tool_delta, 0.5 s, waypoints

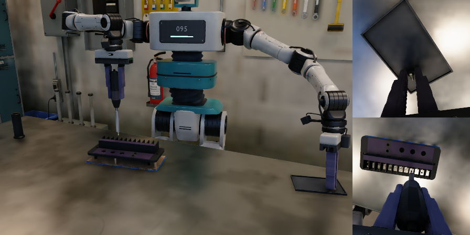R -224 254 1109, 0 100 0, -97 0 25, 33. L 482 476 843, 3 99 -15, 61 10 78, 15. Base. Camera 495, 0 29 96, 100 0 0

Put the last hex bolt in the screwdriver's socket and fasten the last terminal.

R500500498500500500467 L496500490499499500495 B500500500
